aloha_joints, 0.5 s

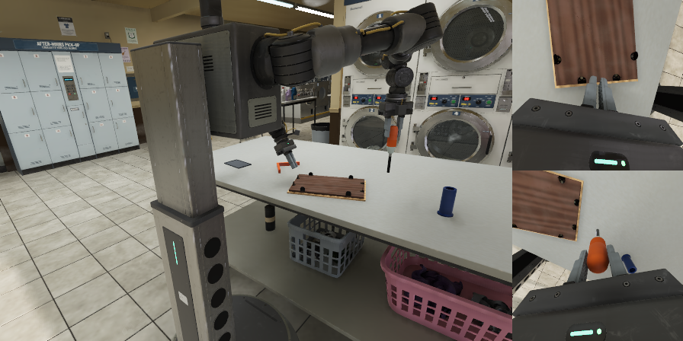R joints 104 33 -118 74 -74 17 -96, 611 -355 257, 0 0 -100, 73 -69 0, 34. L joints 79 21 -113 92 -34 0 -108, 504 30 88, 0 -51 -86, -100 -7 3, 6. Torso joints 800. Base. Camera -520 -654 492, 70 63 -32, 66 -75 -5
[1.376, 0.365, -1.975, 1.606, -0.599, -0.009, -1.886, 0.06, 1.819, 0.584, -2.057, 1.295, -1.289, 0.293, -1.680, 0.31, 0.800, 0.000, 0.000, 0.000]

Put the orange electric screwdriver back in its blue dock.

[1.494, 0.537, -2.051, 1.807, -0.770, -0.065, -1.769, 0.07, 1.888, 0.788, -2.120, 1.286, -1.328, 0.306, -1.866, 0.22, 0.804, 0.000, 0.000, 0.000]
